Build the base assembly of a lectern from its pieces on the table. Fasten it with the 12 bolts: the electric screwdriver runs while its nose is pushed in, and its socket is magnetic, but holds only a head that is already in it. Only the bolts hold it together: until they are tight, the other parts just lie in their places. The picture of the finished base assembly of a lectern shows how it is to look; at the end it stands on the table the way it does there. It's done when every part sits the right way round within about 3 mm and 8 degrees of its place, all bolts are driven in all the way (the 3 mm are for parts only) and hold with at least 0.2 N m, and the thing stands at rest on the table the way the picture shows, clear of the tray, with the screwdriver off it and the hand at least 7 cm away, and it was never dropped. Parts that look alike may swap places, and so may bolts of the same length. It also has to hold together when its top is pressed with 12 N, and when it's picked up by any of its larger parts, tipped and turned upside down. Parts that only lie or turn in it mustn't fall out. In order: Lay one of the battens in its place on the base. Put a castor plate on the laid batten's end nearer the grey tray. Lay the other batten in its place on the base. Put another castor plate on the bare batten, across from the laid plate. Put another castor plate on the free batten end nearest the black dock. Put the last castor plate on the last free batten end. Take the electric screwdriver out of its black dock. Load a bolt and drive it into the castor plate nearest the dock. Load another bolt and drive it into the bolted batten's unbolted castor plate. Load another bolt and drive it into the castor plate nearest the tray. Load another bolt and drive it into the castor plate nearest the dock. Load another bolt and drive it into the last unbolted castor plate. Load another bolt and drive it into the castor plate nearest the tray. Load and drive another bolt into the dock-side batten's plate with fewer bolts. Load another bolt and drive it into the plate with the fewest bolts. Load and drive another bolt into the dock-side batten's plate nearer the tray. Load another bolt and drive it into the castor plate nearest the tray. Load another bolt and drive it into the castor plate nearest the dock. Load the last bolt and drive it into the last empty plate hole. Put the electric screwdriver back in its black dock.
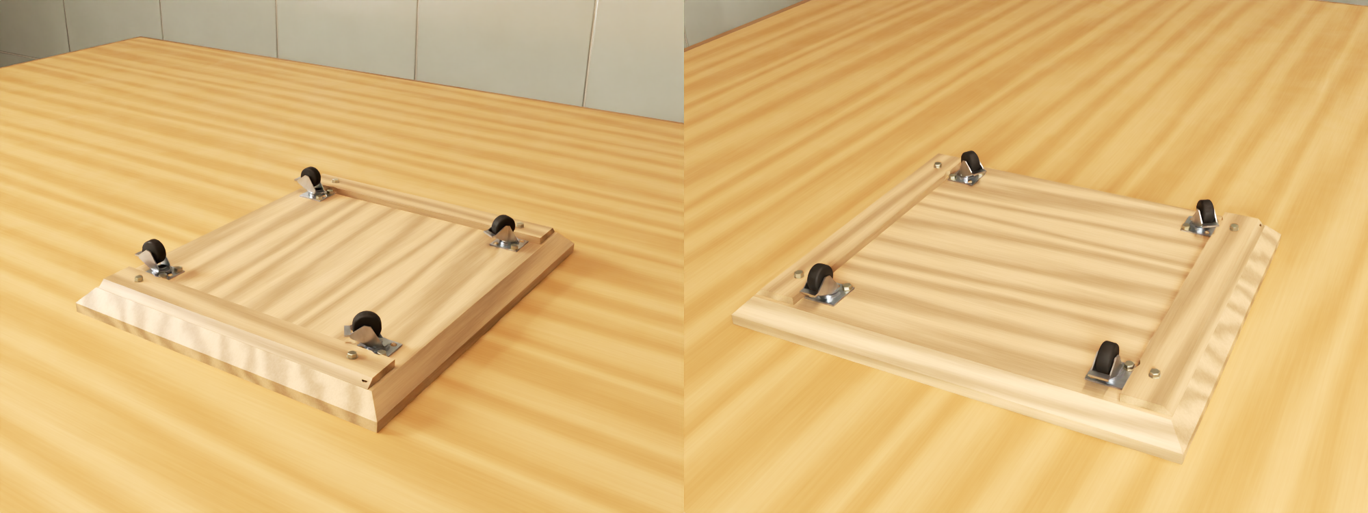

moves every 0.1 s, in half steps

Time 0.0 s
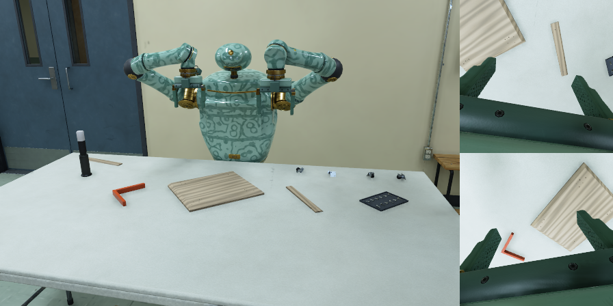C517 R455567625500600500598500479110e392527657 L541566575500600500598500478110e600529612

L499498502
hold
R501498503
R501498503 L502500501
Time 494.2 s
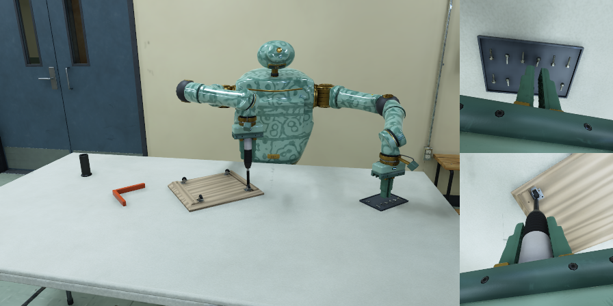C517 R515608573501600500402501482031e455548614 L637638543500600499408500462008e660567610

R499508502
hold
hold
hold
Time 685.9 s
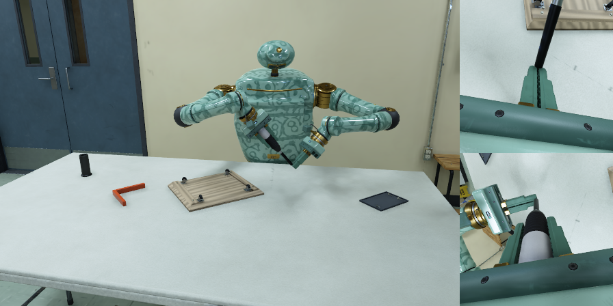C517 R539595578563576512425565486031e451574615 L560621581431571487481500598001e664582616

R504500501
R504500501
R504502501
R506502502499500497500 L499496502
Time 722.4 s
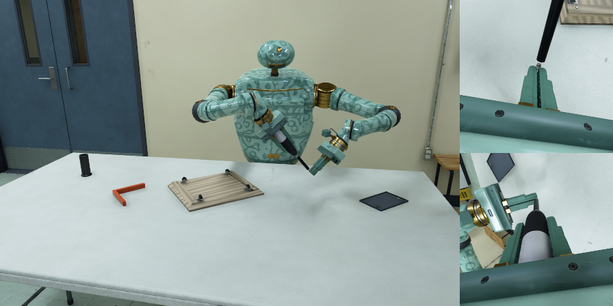C517 R552593559564576512425565486031e471568606 L574621563431572487481500598001e666580618

R505502504
R503502503
R503500503
R503500503
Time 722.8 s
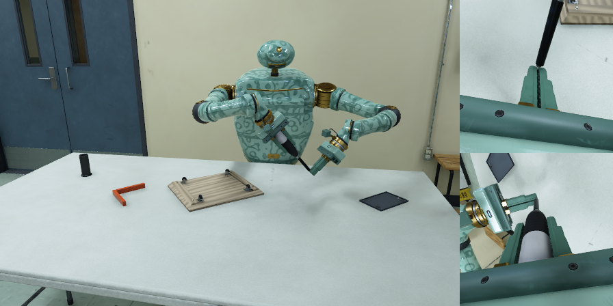C517 R553594559564576512425565486031e471568606 L574621563432572487481500598001e666580618

R504500501
R504502501
R499496502 L499496502
L499496502
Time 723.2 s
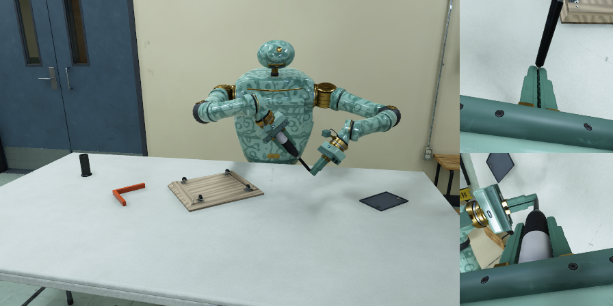C517 R553594559564576512425565486031e472568606 L574621563432572487481500598001e666580618

hold
R499498502
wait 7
R500498500
hold
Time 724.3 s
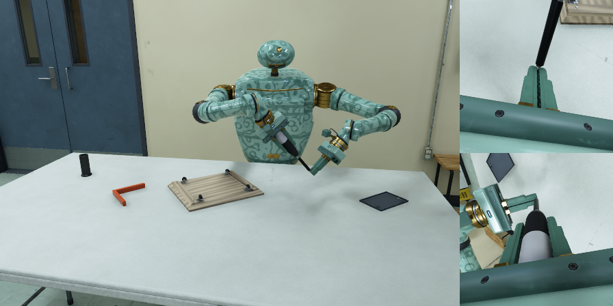C517 R553594559564576512425565486031e472568606 L574621563431572487481500598001e666580618

R502500501
hold
hold
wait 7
Re496494500
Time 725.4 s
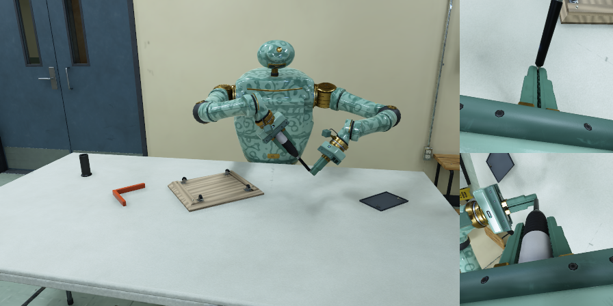C517 R553594559564576512425565486031e472568606 L574621563432572487481500598001e666580618

hold
hold
hold
hold
R503502503
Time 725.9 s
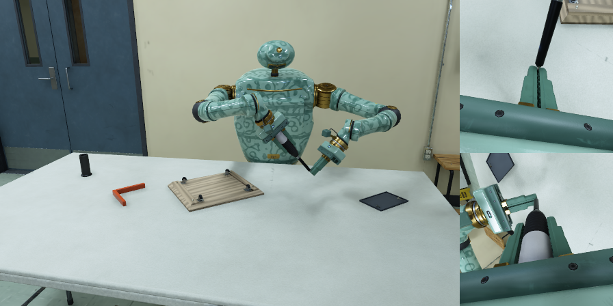C517 R553594559564576512425565486031e471567606 L574621563432572487481500598001e666580618

R506504502
R506506502
R508508503
R508508503
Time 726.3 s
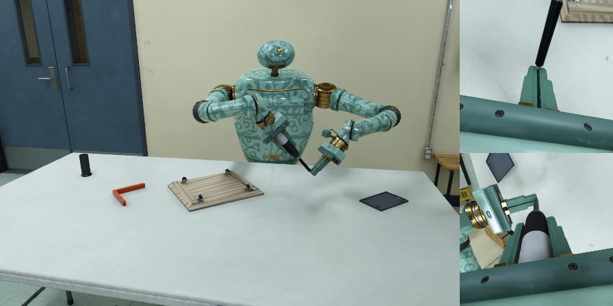C517 R553595559564576512425565486031e472568606 L575622563432572487481500598001e666580618

R508508503
R509508503
R508508503
R508506503
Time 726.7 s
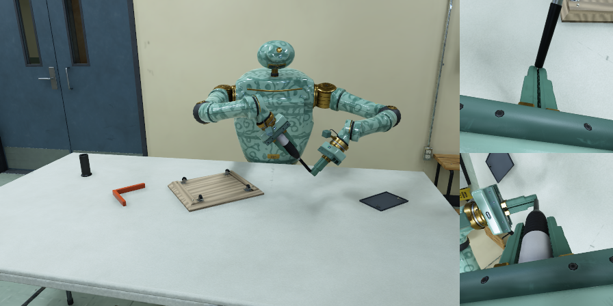C517 R554596559564576512425565486031e472568606 L575622563432572487481500598001e666580618

hold
hold
hold
hold
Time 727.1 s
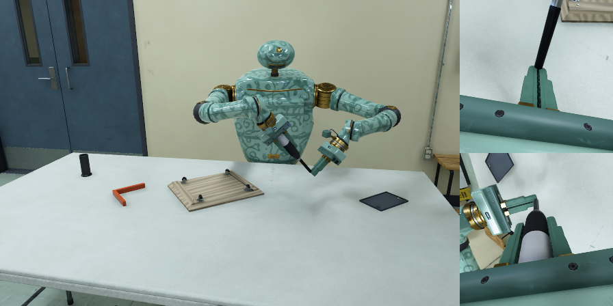C517 R554596559564576512425565486031e472568606 L575622563432572487481500598001e666580618

hold
hold
hold
hold
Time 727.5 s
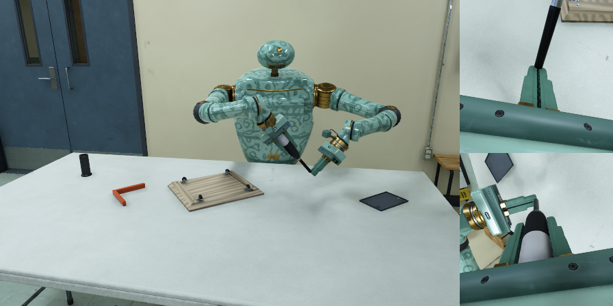C517 R554596559563576512425565486031e472568606 L575622563432572487481500598001e666580618

hold
hold
hold
R503502503
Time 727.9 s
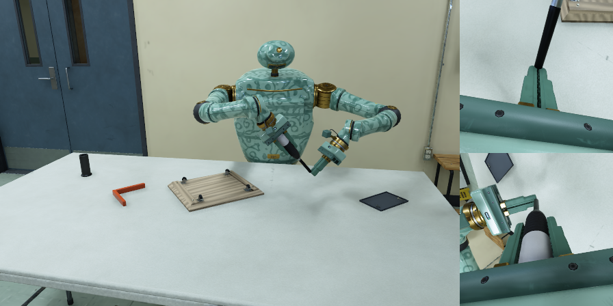C517 R554596559563576512425565486031e472568606 L575622563432572487481500598001e666580618

R501500503 L496494500499500502514
R499498502 L496494500499500502511
hold
R499494502 L499500502
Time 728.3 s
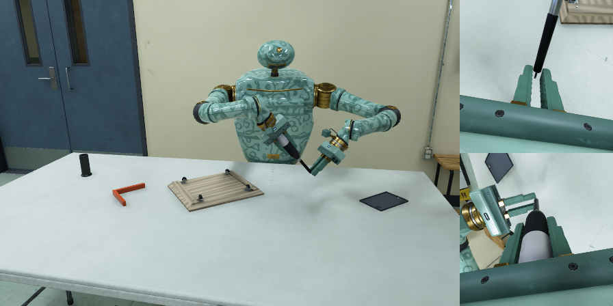C517 R554597559564576512425565486031e472569606 L574621563432572487481500598012e666580617

R499494502
hold
hold
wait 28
R497496501 L502496501
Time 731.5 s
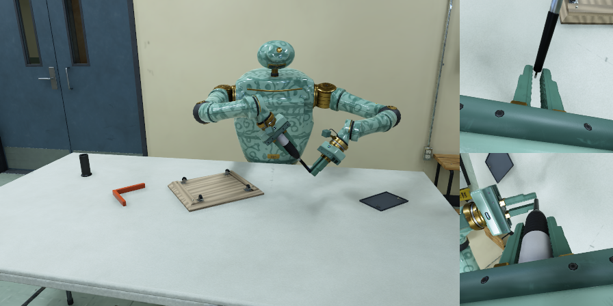C517 R554596559564576512425565486031e472568606 L574621563432572487481500598012e666580617

R495492502 L508492503
R489486502499500502500 L514488503498502499500
R477482504498500506500 L525484503497504497500
R460480511497500514500 L540484500495508492500
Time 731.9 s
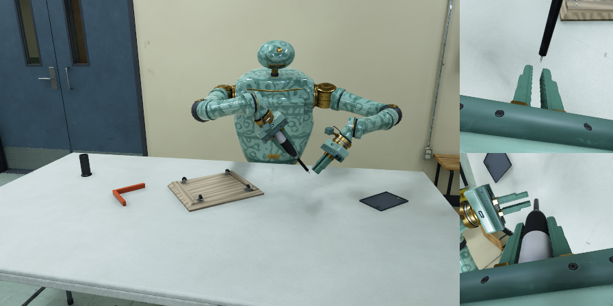C517 R550594560561578511423562485031e470567606 L578619563433573487483502599012e668579619

R439482516495500524500 L559488496491516484500
R421484522494500534500 L578494491486526475500
R406490529494500545500 L592502483482536468500
R398496533492500550500 L604510479482542463503
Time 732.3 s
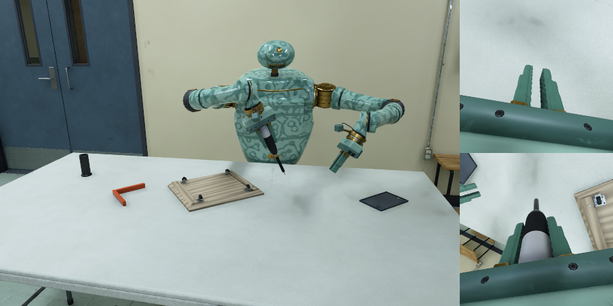C517 R533592564537593506409538483031e462557609 L596618560446583491506514599012e671573621

R396506534491500552500 L611516477481548459500
R405514531493500547500 L615522477484552458496
R424524525496500539500 L618524475486554457500
R444528518498500529500 L620524476490556458500
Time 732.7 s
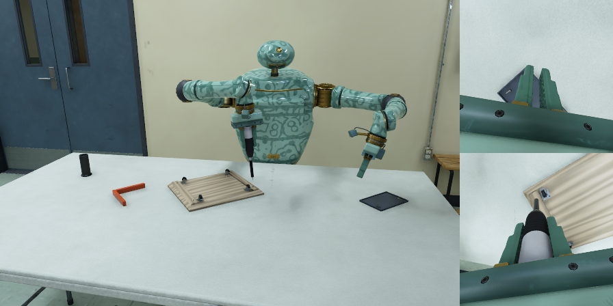C517 R516595569509600501402509481031e455548614 L617623556467594497542518589010e671568621

R466528511498500518500 L620526476494558459500
R483524506499500508500 L615528477497556461500
R494520504 L606532478501552462500
R499512504 L593532479504548467500
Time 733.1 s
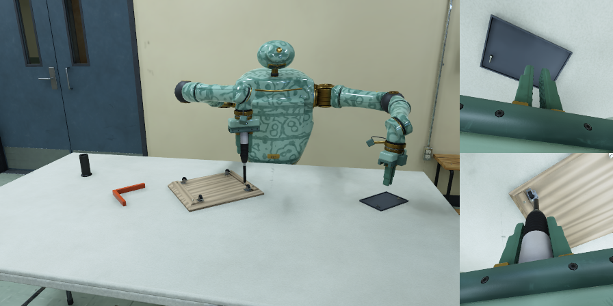C517 R511602571501600500402501481031e453549615 L644630551497600504579500561010e668565618

R499504502 L575532483503538474500
L554530488501528481500
L533528493500516487500
L516522497501508492500
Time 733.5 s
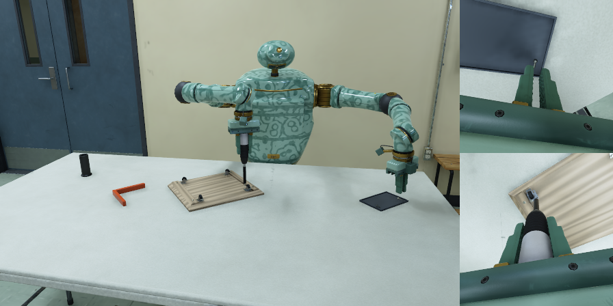C517 R511602571501600500402501481031e453549615 L654635549509599505588490546010e666566615

L505512498
hold
L500500500
hold
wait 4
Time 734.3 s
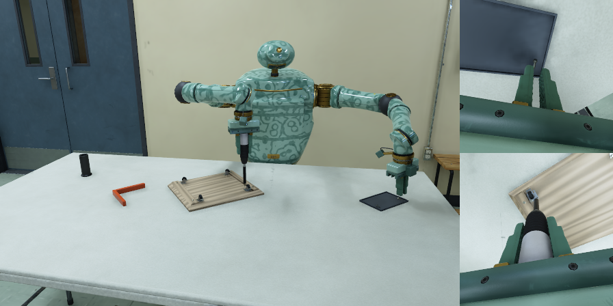C517 R511602571501600500402501482031e453549615 L654637548511599505588488545010e665566614

hold
hold
hold
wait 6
R499500502
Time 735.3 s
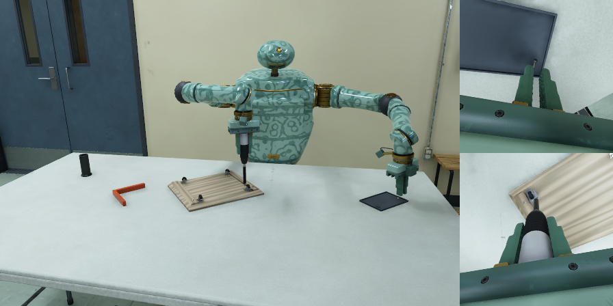C517 R511602571501600500402501482031e453549615 L655637548511599505588488545010e665566614

R497506501
R497508501
R499508504
R499506502
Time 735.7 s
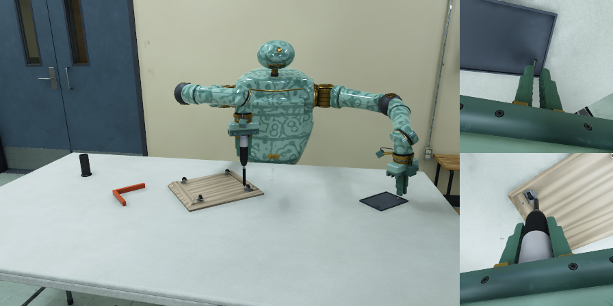C517 R511604571501600500402501482031e453550615 L654637548511599505588488545010e665566614

hold
R500500500
R501500503
R501502503
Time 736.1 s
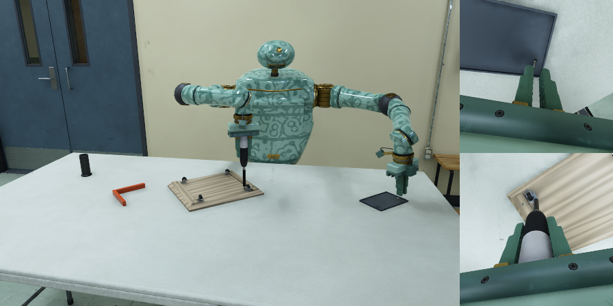C517 R511605571501600500402501482031e453551615 L654637548511599505588488545010e665566614

hold
R499496502
hold
hold
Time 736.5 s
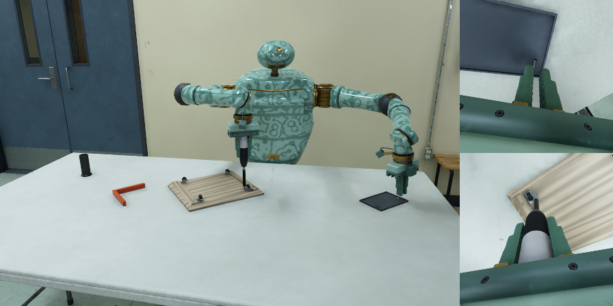C517 R511605571501600500402501482031e453551615 L654637548511599505588488545010e665566614

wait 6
R502498501
R502500501
hold
R500500500
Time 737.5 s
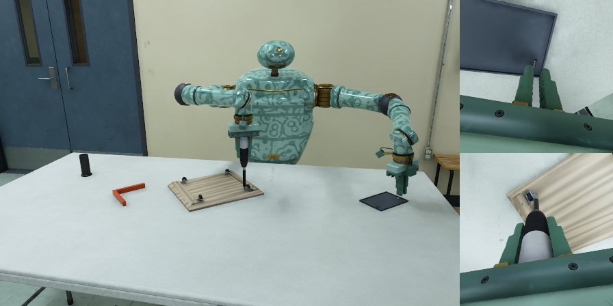C517 R511606571501600500402501482031e453551614 L654637548511599505588488545010e665566614

hold
hold
R499498502
R499500502
hold
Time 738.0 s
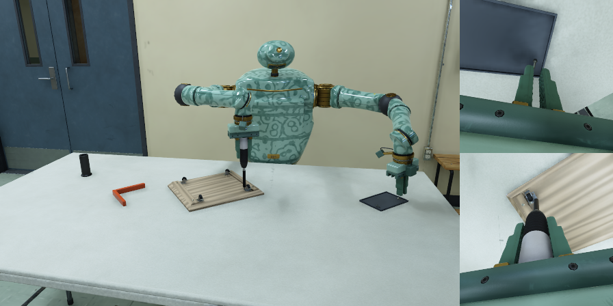C517 R511606570501600500402501481031e453551614 L654637548511599505588488545010e665566614

hold
R501498503
hold
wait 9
R499498502
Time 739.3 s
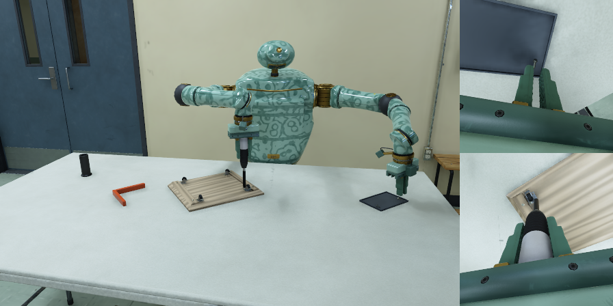C517 R511607571501600500402501482031e453551614 L654637548511599505588488545010e665566614

R499504502
R499508502
R500510500
R500510500
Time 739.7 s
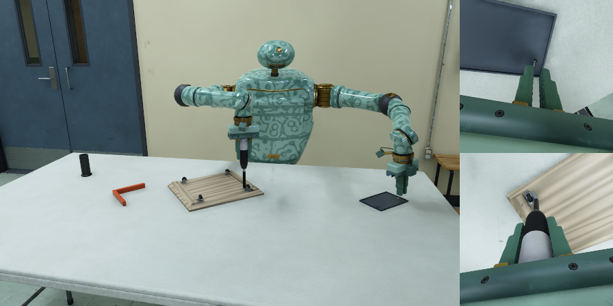C517 R511608571501600500402501482031e453552614 L655637548511599505588488545010e665566614

hold
R499508502
hold
hold
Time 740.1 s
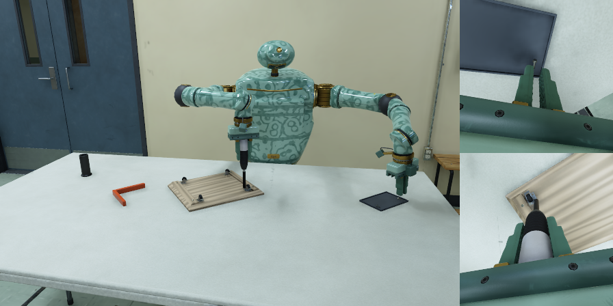C517 R511608571501600500402501481031e453552614 L655637548511599505588488545010e665566614

hold
hold
hold
L499500502500498500500
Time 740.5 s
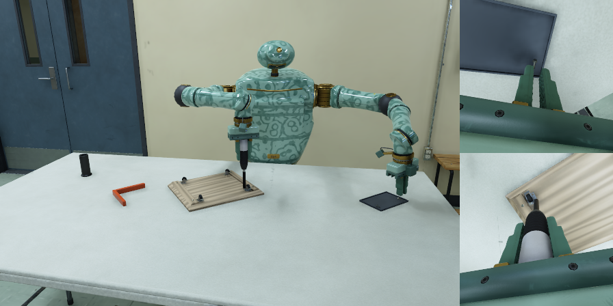C517 R511608571501600500402501482031e453552614 L655637548511599505588488545010e665566614

R500508500 L498504506500496500500
L495508507500494500500
L496508505500492500500
R499508502 L499510504500490500500
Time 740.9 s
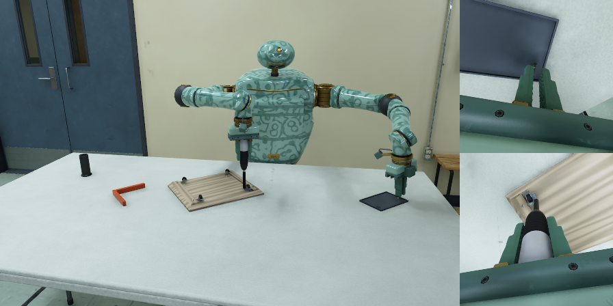C517 R511608571501600500402501481031e453553614 L654639549511599505587488548010e665567614

L499510502500490500500
L500512500500490500500
R500508500500500500500 L500510500
L500508500
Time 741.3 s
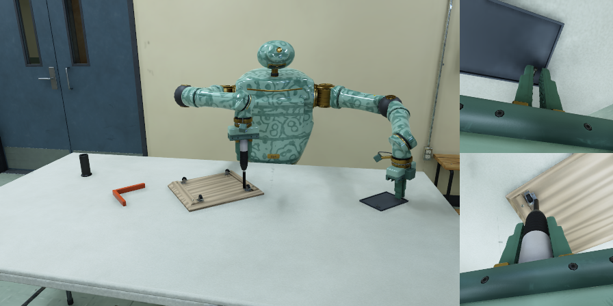C517 R511608571501600500402501482031e453553614 L654641550510599506583488554010e665569614

L498506499
R499508502 L498506499
L501504498
R500508500 L500504500
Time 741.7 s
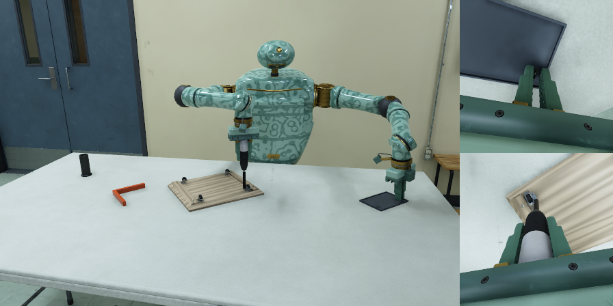C517 R511609571501600500402501482031e453553614 L654643549510599506583488554010e664569614

R500508500 L500504500
L500500500
hold
R500508500
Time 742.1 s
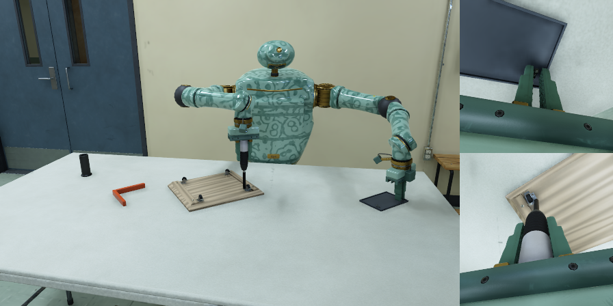C517 R511609571501600500402501482031e453553614 L654643549511599506583488554010e664569614

hold
hold
hold
hold
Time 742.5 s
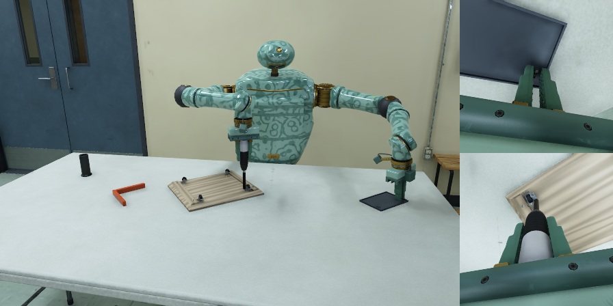C517 R511609571501600500402501482031e453553614 L654643549511599506583488554010e664569614

R499508502
hold
R500508500
R500510500
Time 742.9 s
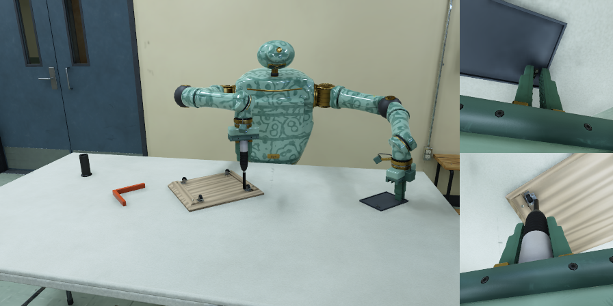C517 R511609571501600500402501482031e453553614 L654643549511599506583488554010e664569614

hold
hold
hold
L498500499500500500496
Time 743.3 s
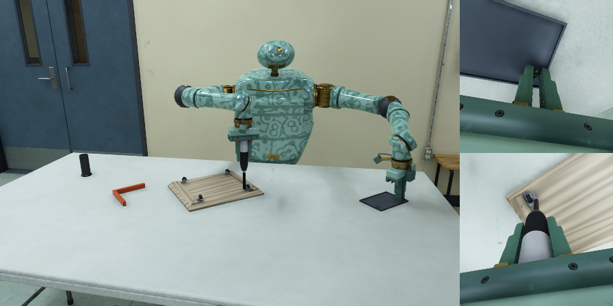C517 R511609571501600500402501482031e453553614 L654643549511599506583488554010e664569614

hold
hold
hold
R500510500
